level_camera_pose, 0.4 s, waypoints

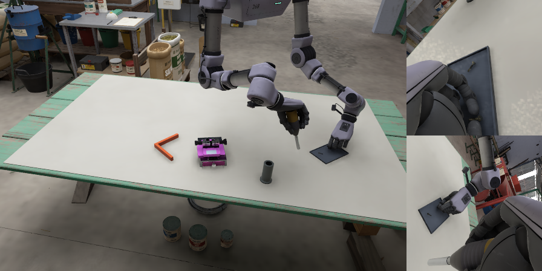R 343 589 891, 44 86 -25, 72 -17 67, 26, tips 15 22 124, 22 64 125, 5 62 126, -12 56 122, -30 57 109. L 614 827 1082, 3 100 3, 61 -4 79, 0, tips 15 -35 108, 22 -57 109, 5 -43 74, -11 -40 66, -27 -38 59. Base. Camera 827, 1 58 82, 100 -1 0
R586647473544586475572483567026t500500500i500500500m500500500r500500500l500500500 L653707521503600503561496579000t500500500i500500500m500500500r500500500l500500500 B500500500

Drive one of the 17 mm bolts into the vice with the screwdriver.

R586647473544586475572483567011t505539485i498472487m500489496 L653707520503600503561496579000t501495499i500504499m500500497r500500497l500500497
